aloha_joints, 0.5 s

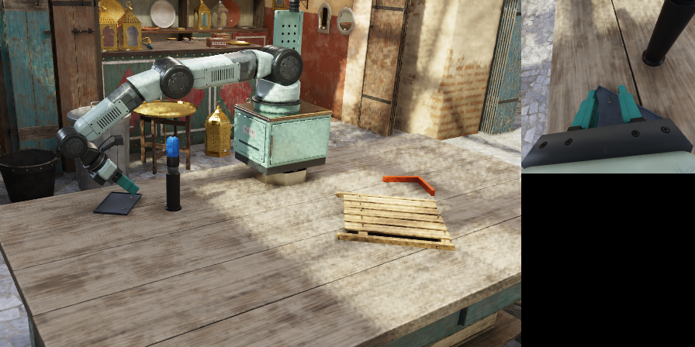R joints 91 87 -8 39 6 99 -4, -31 -522 43, 2 71 -70, 100 -2 0, 36. Camera 1391 -1048 645, -77 54 -35, 56 83 4
[1.580, 1.523, -0.136, 0.681, 0.105, 1.732, -0.075, 0.38]

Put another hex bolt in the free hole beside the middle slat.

[1.584, 1.535, -0.135, 0.663, 0.109, 1.737, -0.069, 0.12]
